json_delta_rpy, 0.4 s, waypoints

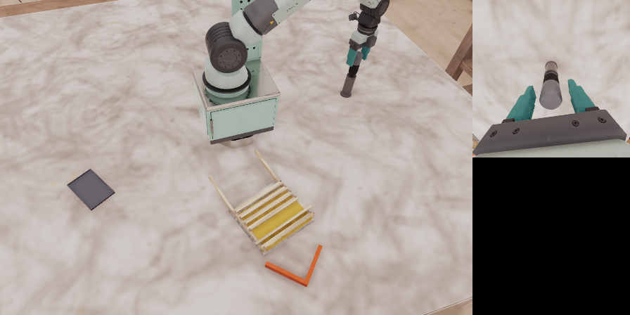R -60 521 180, 0 0 -100, -28 96 0, 64. Camera 901 -280 1010, -59 19 -78, 30 95 0

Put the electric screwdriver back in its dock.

{"arm": {"position": {"x": 2.2, "y": -0.8, "z": 61.2}, "rotation": {"roll": 0.1, "pitch": -0.1, "yaw": 0.0}, "grip": 0.77}}
